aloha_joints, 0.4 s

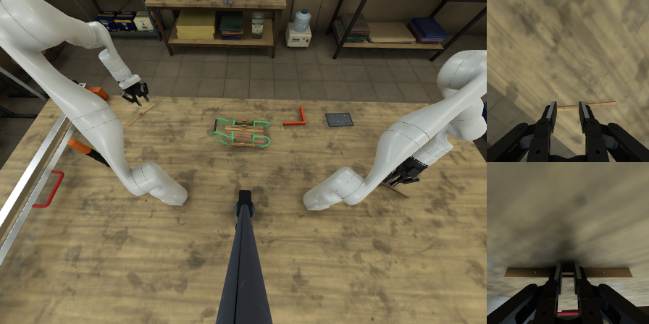R joints -45 57 34 89 -11 65 46, 163 -726 28, -42 28 -86, -55 -84 0, 17. L joints -32 40 -8 81 6 60 154, 537 568 142, -1 -1 -100, -74 67 0, 34. Camera -101 2 803, 41 1 -91, 3 -100 0
[-0.553, 0.693, -0.146, 1.420, 0.104, 1.043, 2.688, 0.40, -0.779, 0.997, 0.602, 1.549, -0.196, 1.143, 0.796, 0.20]

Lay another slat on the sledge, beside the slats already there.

[-0.618, 0.834, -0.115, 1.309, 0.104, 1.005, 2.687, 0.40, -0.780, 0.996, 0.602, 1.549, -0.196, 1.142, 0.797, 0.16]
